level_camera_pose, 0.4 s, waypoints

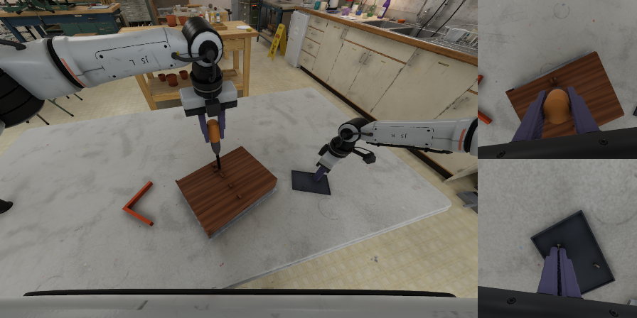R 327 559 372, -3 100 3, -73 0 -68, 2. L -79 340 383, -5 99 15, 94 0 34, 37. Base. Head 0 50. Camera 575, 0 77 64, 100 0 0
R582640343497600503427500432002 L480585346495599515594500534037 B500500500 E500500

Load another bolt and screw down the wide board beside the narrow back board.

R582640343497600504427500432000 L481585346494599516594500534027
